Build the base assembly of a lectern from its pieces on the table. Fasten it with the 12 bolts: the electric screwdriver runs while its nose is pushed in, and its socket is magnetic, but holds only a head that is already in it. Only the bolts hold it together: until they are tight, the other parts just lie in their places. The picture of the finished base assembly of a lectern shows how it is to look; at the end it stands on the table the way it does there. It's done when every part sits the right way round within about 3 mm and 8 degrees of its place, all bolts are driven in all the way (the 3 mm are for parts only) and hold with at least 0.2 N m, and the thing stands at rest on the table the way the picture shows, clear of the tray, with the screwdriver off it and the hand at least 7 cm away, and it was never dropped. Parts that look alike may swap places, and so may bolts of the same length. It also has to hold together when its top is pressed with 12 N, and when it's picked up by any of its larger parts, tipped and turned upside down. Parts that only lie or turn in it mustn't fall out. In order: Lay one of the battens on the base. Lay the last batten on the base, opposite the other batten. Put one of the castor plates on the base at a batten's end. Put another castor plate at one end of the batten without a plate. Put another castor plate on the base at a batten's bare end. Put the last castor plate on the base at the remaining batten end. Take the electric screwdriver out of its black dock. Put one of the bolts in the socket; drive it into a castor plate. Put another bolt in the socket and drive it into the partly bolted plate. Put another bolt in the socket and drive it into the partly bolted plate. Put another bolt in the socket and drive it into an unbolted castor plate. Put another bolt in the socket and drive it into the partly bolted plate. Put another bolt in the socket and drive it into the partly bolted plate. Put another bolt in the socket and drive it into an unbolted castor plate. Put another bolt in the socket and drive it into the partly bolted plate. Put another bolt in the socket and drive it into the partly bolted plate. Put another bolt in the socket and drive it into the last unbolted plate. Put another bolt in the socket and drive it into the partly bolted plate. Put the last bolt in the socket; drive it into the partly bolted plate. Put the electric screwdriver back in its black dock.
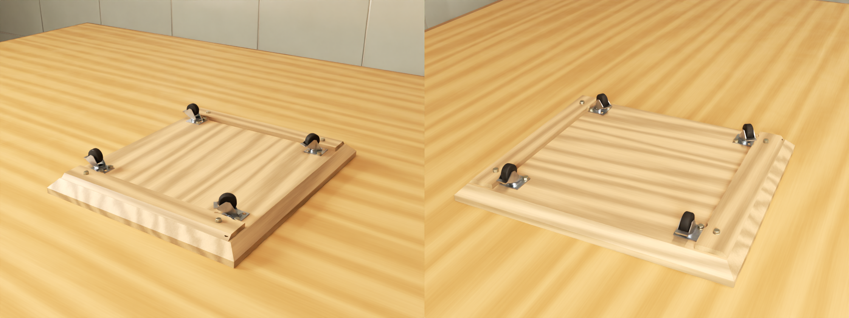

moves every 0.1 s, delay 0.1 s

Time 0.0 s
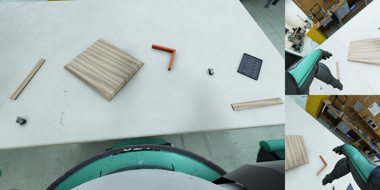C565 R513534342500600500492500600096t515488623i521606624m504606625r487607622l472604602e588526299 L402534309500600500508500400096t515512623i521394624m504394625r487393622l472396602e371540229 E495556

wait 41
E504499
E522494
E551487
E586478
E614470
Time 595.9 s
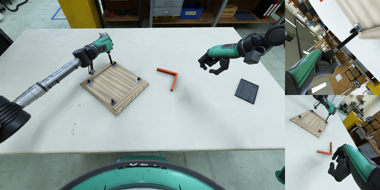C557 R565592338500600499430501571002t517535606i518559608m507544574r490540566l479539560e615564248 L445600407475509596404488476000t535437603i520463569m506464569r490468564l478469562e407573278 E500552

L501501500
L501501500
L500501501
L499501501
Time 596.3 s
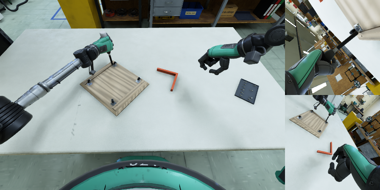C557 R565592338500600499430501571002t517535606i518559608m507544574r490540566l479539560e615564248 L445601408475509596404489476000t535437603i520463569m506464569r491468564l478469562e408573278 E500552

L498501500
R500499500 L499500498
L499500497m499494487
L500500498
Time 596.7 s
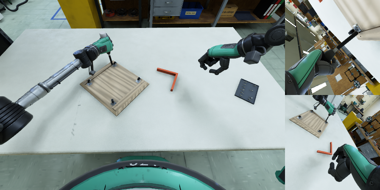C557 R565592338500600499430501571002t517535606i518559608m507544574r490540566l479539560e615564248 L445602407475510596404489476000t535437603i520463569m505464569r491468564l478469562e407574278 E500552

L501500499
L502501499l499491487
L502501500
L501501501i502491488m500493488
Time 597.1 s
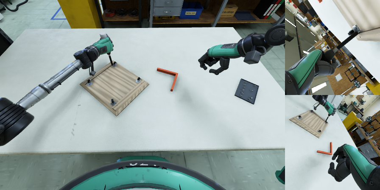C557 R565592338500600499430501571002t517535606i518559608m507544574r490540566l479539560e615564248 L445602407475509596404489476000t535437603i520463569m505464569r491468564l478470562e408575278 E500552

L500500501
L499500500r499491491
Ll500491487
L499501499i501491488
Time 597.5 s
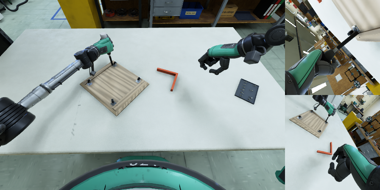C557 R565592338500600499430501571002t517535606i518559608m507544574r490540566l479539560e615564248 L445603408475509596404489476000t535437603i520463568m505464569r491468564l478470561e409574278 E500552

Lm501493488
L500501499
hold
hold
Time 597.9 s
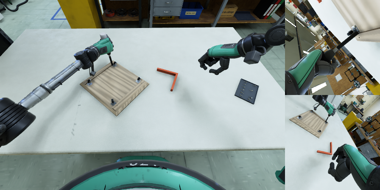C557 R565592338500600499430501571002t517535606i518559608m507544574r490540566l479539560e615564249 L445603408475509596404489476000t535437603i520463568m506464569r491468564l478470561e409575278 E500552

hold
hold
Lm500493488
Li500491488l501491487
hold
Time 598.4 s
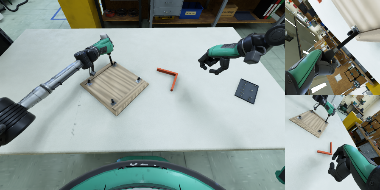C557 R565592338500600499430501571002t517535606i518559608m507544574r490540566l479539560e615564249 L445603408475510596404489476000t535437603i520463569m506464569r491468564l478470561e409575278 E500552

hold
hold
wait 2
L500502500
L500503500
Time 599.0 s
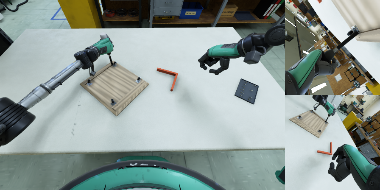C557 R565592338500600499430501571002t517535606i518559608m507544574r490540566l479539560e615564249 L445603408475510596404489476000t535437603i520463569m506464569r491468564l478469562e409575278 E500552

L500504500r500491490l500491487
Li501491488
hold
hold
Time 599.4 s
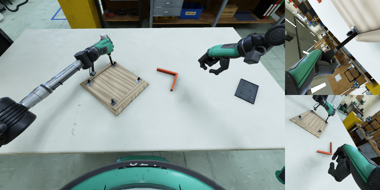C557 R565592338500600499430501571002t517535606i518559608m507544574r490540566l479539560e615564249 L445603408475510596404489476000t535437603i520463569m506464569r491468564l478469561e409575278 E500552

hold
Lr499491491
hold
L500503499
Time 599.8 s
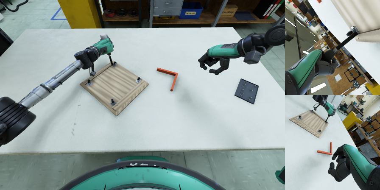C557 R565592338500600499430501571002t517535606i518559608m507544574r490540566l479539560e615564249 L445603408475510596404489476000t535437603i520463568m506464569r491468564l478469561e409574278 E500552

hold
L500503499
L500504499
Lr498491491
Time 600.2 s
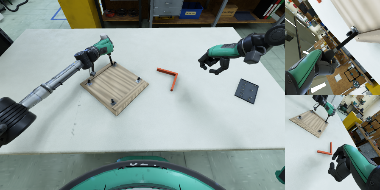C557 R565592338500600499430501571002t517535606i518559608m507544574r490540566l479539560e615564249 L445604408475510596404489476000t535437603i520463568m506464569r491468564l478469561e409575278 E500552

Lm499493488
hold
L500504499
Lm500493488
